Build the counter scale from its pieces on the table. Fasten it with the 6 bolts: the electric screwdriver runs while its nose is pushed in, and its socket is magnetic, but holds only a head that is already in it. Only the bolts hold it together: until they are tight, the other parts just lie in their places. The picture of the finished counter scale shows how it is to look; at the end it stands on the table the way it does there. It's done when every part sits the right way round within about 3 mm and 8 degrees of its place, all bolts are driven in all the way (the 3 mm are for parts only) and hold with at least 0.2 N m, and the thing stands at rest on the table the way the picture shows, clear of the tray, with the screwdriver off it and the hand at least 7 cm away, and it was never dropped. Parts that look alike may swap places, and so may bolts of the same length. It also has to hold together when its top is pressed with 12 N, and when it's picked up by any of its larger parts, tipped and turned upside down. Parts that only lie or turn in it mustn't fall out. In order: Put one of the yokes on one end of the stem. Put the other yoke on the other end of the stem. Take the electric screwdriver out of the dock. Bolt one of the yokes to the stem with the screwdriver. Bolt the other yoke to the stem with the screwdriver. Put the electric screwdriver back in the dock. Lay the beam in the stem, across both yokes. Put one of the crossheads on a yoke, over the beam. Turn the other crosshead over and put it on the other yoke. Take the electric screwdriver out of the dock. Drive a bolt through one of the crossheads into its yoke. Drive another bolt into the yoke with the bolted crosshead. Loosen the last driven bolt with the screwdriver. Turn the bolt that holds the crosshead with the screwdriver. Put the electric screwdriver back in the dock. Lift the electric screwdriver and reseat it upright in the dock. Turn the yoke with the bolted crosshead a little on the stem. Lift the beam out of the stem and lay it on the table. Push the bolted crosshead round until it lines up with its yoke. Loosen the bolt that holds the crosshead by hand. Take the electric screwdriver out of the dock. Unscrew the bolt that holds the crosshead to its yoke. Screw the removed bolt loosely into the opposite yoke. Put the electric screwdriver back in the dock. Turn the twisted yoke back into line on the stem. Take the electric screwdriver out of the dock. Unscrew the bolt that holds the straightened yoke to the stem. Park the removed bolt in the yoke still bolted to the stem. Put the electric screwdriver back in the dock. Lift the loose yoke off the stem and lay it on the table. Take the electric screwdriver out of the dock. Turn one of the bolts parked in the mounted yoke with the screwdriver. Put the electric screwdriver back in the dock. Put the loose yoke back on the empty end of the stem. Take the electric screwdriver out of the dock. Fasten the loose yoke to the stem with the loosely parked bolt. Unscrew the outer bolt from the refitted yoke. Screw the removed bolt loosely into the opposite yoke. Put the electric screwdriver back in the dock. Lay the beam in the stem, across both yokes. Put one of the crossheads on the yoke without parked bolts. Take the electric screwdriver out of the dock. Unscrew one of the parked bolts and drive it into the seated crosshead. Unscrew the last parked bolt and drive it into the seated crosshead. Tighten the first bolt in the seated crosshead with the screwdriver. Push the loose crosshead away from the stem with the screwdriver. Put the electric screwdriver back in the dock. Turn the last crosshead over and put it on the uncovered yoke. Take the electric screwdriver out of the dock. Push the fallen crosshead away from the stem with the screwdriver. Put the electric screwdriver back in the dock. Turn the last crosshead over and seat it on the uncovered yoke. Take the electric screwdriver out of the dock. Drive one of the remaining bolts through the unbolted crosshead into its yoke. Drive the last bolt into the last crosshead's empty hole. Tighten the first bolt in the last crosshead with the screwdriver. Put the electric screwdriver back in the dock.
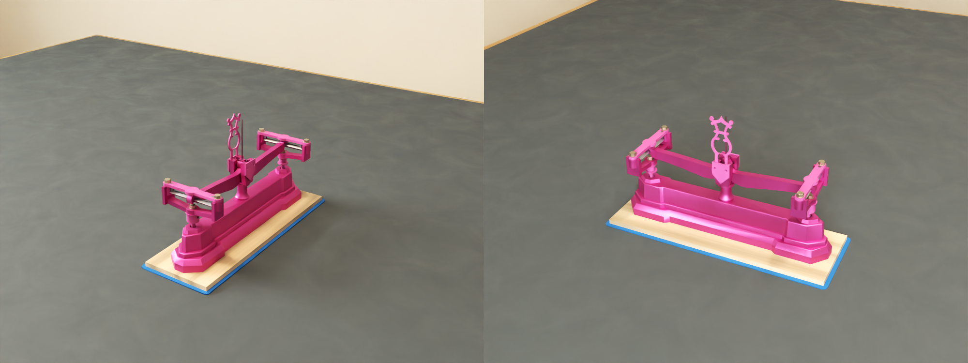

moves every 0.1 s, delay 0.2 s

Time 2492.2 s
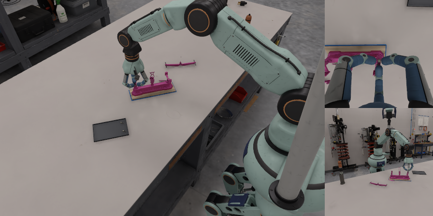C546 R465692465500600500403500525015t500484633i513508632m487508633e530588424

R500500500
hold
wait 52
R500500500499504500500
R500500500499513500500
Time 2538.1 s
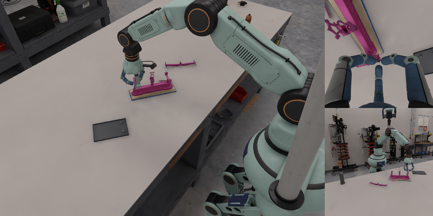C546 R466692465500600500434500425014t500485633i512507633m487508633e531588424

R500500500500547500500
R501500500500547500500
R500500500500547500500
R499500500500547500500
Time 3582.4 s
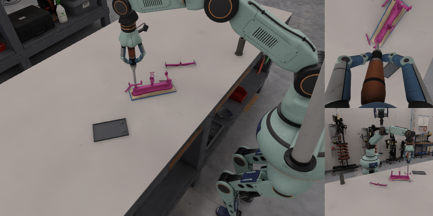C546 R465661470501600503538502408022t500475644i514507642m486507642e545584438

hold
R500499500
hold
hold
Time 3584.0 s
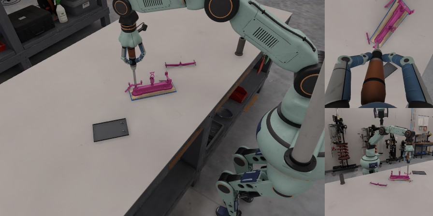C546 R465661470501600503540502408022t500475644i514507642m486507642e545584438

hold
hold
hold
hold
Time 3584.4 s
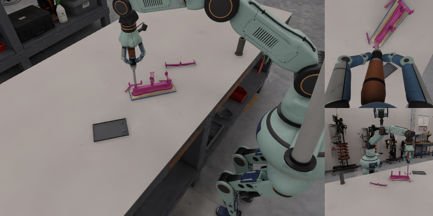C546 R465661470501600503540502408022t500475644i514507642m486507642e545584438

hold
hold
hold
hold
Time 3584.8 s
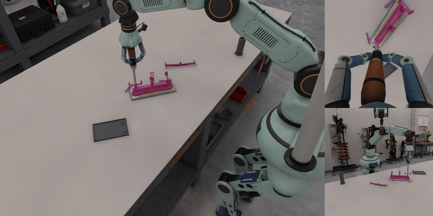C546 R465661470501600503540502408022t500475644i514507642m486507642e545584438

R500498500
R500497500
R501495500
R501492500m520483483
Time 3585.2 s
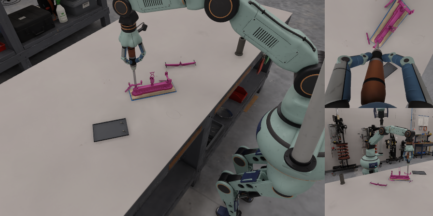C546 R465661470501600503540502408022t500475644i514507642m486507642e545584438

R501490500500501500500
R500490500500505500500
R500490500500511501500
R500492499500517501500
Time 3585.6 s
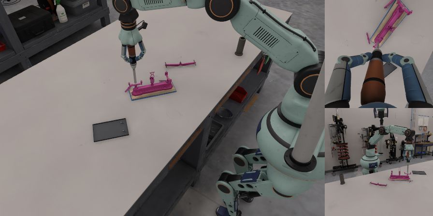C546 R465658470501600503539502408022t500475644i514507642m486507642e545583438

R500494499500523501500
R499497499500528501500
R499499499500532501500
R500500499500533501500
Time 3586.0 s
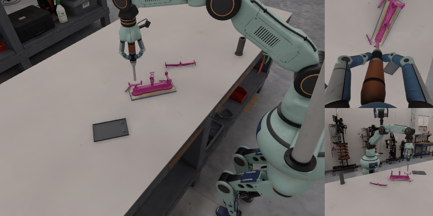C546 R465655470500600503510503401022t500475644i514507642m486507642e546582438

R500500499500533501500
R499500500500532501500
R499500500500532502500
R500500500500533502500
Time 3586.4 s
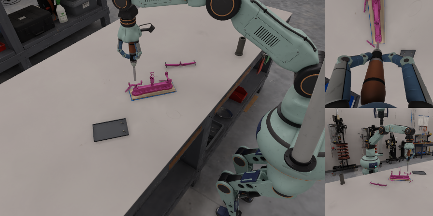C546 R465656470500600503460503408022t500475644i514507642m486507642e546582438

R500500500500533501500
R500500500499532501500
R499500500499533501500
R500500500500533501500
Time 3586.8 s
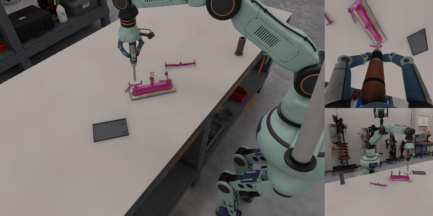C546 R465656470500600503421502438022t500475644i514507642m486507642e546582438

R500500500500532502500
R500500500500533502500
R500500501499533501500
R500500501499533501500
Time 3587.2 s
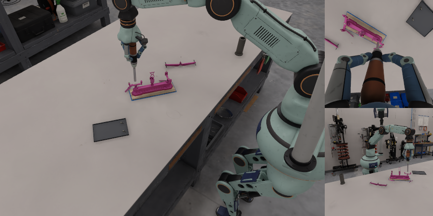C546 R464656470499600503401499484022t500475644i514507642m486507642e546582438

R500500501499533501500
R500500501499532501500
R500500501500532501500
R500500501500533502500
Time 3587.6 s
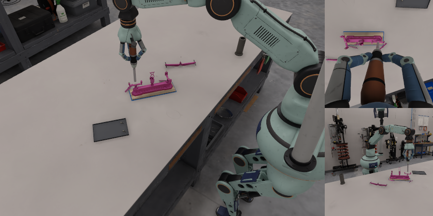C546 R464657470499600502404498528022t500475644i514507642m486507642e546582438

R501500501499533502500
R501500501499533501500
R501500501499533501500
R501500500499533501500
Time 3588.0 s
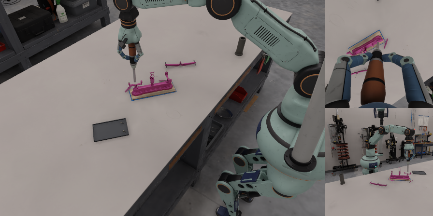C546 R464657471498600502430497571022t500475644i514507642m486507642e546582438

R501500501499532501500
R501500501499532501500
R501500501499532501500
R501499501499533501500
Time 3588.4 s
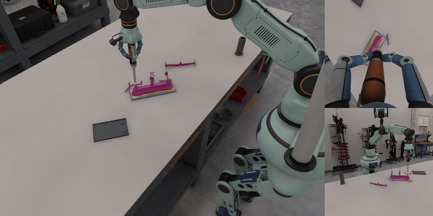C546 R465658471498600502479497598022t500475644i514507642m486507642e546582438

R501500501499533501500
R501500501499532501500
R502500500499533501500
R502500500499533501500
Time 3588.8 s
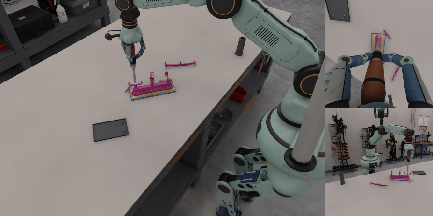C546 R465658472498600502529499596022t500475644i514507642m486507642e547581439

R502500500499533500500
R501501500499533500500
R501501500499532501500
R501500500499533501500
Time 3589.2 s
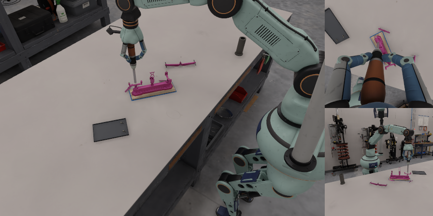C546 R466659472498600502572500570022t500475644i514507642m486507642e547581439

R501500500499532501500
R501501499499528500500
R501500499499523500500
R501500499500516500500
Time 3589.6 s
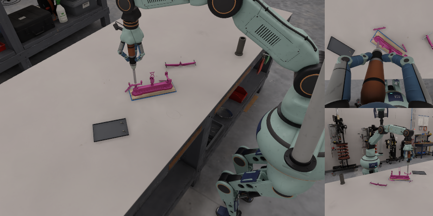C546 R466659472498600502596502528022t500475644i514507642m486507642e547581439

R501499500500510500500
hold
hold
hold
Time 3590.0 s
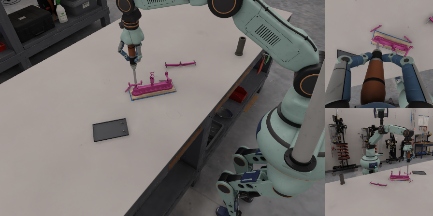C546 R466659472498600502600502506022t500475644i514507642m486507642e547581439

hold
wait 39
R499499500
R499500501
R499501501
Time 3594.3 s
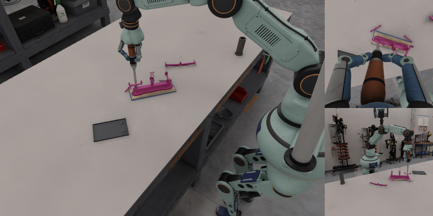C546 R466660472498600502600502506022t500475644i514507642m486507642e547581439

R499501501
R500502500
R500502500
R500502500t500528484
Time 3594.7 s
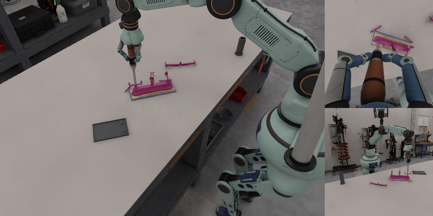C546 R466660472498600502600502507022t500475644i514507642m486507642e547582439

R500499500
hold
hold
hold
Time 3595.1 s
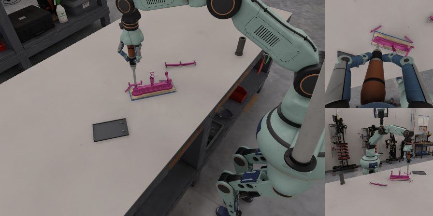C546 R466661472498600502600502506022t500475644i514507642m486507642e547582439

hold
hold
hold
hold
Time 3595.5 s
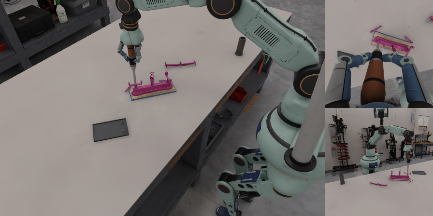C546 R466661472498600502600502507022t500475644i514507642m486507642e547582439

hold
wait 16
R500499500500494501500
R500500501500486501500
R500500502500474500500
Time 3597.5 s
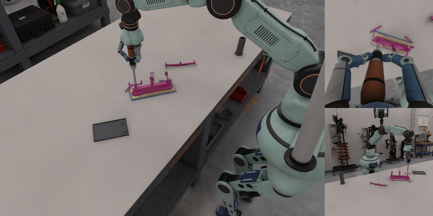C546 R466661472498600502600502508022t500475644i514507642m486507642e547581439

R499500502500463500500
R499500502500458500500
R499500502500456500500
R498500501500456500500
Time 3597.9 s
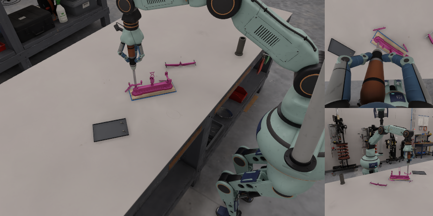C546 R466661472497600500590502543022t500475644i514507642m486507642e547582440

R498500501500455500500
R498500501500455500500
R498500501500456500500
R498498500500456500500
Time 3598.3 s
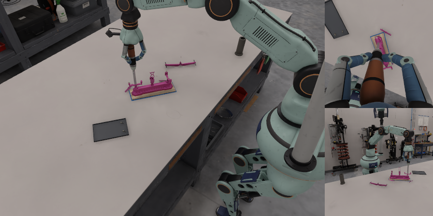C546 R465661473498600498535502593022t500475644i514507642m486507642e545585441

R498499500500456500500
R498499499500455501500
R498498499500455501500
R498499499500456500500
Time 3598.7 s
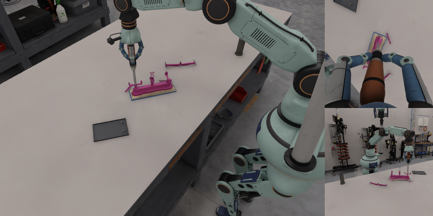C546 R464661473499600497478503597022t500475644i514507642m486507642e544587441

R498499498500456500500
R499499498500456500500
R500498498501456500500m520483484
R499498498501455500500
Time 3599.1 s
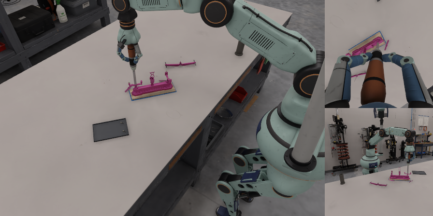C546 R463661472501600497416503555022t500475644i514507642m486507642e543590441

R499498497500456500500
R500499497500456500500
R501499497500456500500
R501499498500455500500
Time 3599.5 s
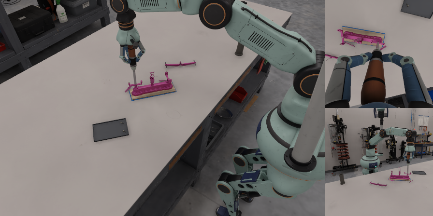C546 R463661472503600498401502490022t500475644i514507642m486507642e542591440

R501499498500456500500
R502499498500456500500
R502499498500456500500
R502499499500456500500
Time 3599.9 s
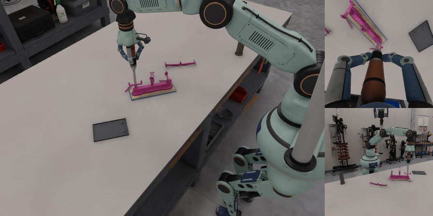C546 R463661471503600500429502429022t500475644i514507642m486507642e543589439

R502499499500456500500
R502499499500456500500
R502499500500456500500
R502499500500463500500
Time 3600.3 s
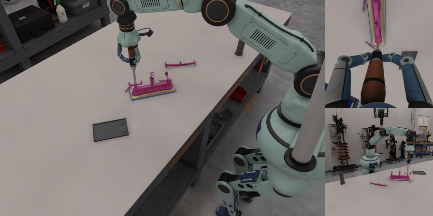C546 R464661470503600502481502402022t500475644i514507642m486507642e543587438

R502499500500473500500
R501499500500485500500
hold
hold
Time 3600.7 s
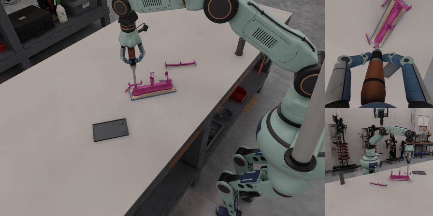C546 R465661470501600503538502407022t500475644i514507642m486507642e545584438

hold
hold
hold
hold
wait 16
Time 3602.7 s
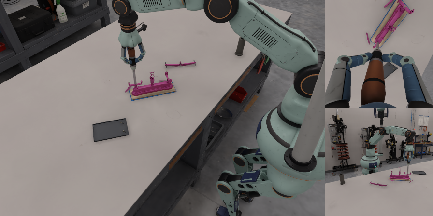C546 R465661470501600503539502408022t500475644i514507642m486507642e545584438

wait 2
R500497500
R500495500
R500492500
R501490500
R501489500500499500500
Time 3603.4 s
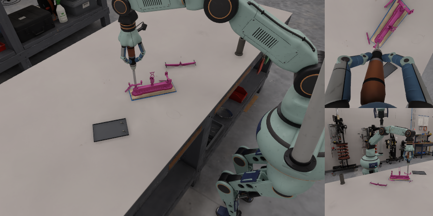C546 R465660470501600503539502408022t500475644i514507642m486507642e545584438

R500488500
R500489499
R500491499
R499493499
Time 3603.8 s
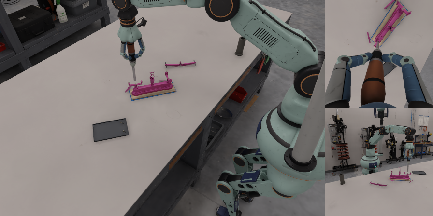C546 R465655470501600503540502408022t500475644i514507642m486507642e545583438

hold
R500499500
hold
hold
hold
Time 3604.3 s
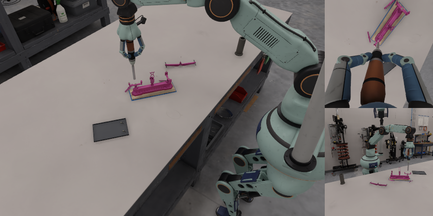C546 R465653470501600503540502408022t500475644i514507642m486507642e545583438

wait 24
R500499500500501501500
R500499500500503501500
R500499500500507500500
R500499499500514500500
R501500499500520501500
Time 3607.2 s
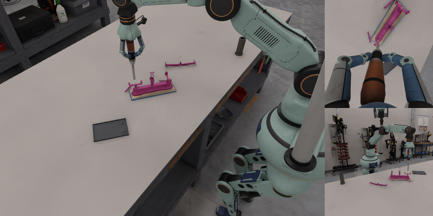C546 R465653470501600503535502406022t500475644i514507642m486507642e545583438

R501500499500526501500
R500500500500531501500
R500500500500532501500
R500501500500533501500
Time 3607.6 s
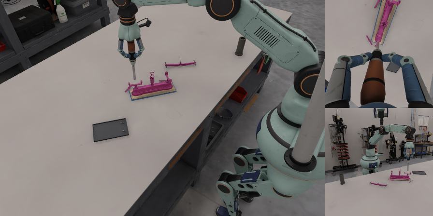C546 R465654470501600502503502400022t500475644i514507642m486507642e546582438

R500500499500533501500
R500500499500533502500
R500500499500533502500
R500500500500532501500
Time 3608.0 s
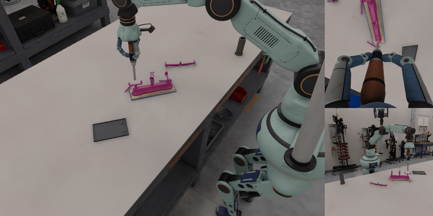C546 R465654470500600503449502414022t500475644i514507642m486507642e546582437

R499500500500532501500
R500501500499533501500
R500501500499533501500
R500500501500533501500
